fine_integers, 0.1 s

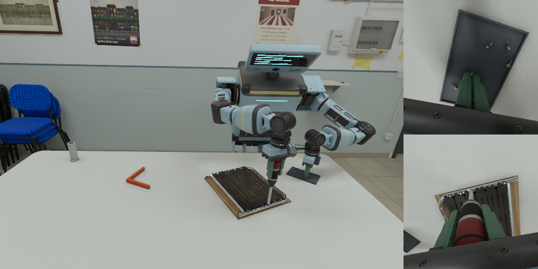R 638 -105 178, -1 0 -100, 39 -92 0, 37. L 390 161 15, 0 0 -100, -81 58 0, 2. Base. Camera 1411 -408 654, -92 2 -38, 1 100 2
63799,-10463,17755,-30776,-6269,196,3679,39001,16056,1504,14305,-27928,34,190,0,0,0

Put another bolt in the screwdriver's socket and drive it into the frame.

63799,-10465,17455,-30767,-6256,183,2687,38997,16056,1406,14295,-27911,41,333,-3,-17,0
